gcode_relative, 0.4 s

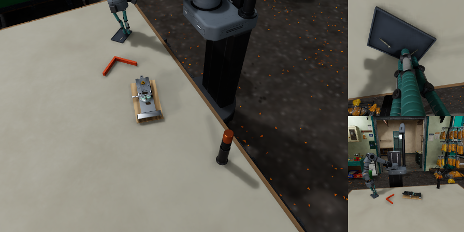R 402 -276 18, -8 21 -97, 32 -92 -23, 14. Base. Camera 745 1045 1025, -25 -53 -81, -89 45 -2

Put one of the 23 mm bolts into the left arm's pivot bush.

G91 G1 X0.0 Y0.0 Z0.0 A0.0 B0.0 C0.0 S0.2
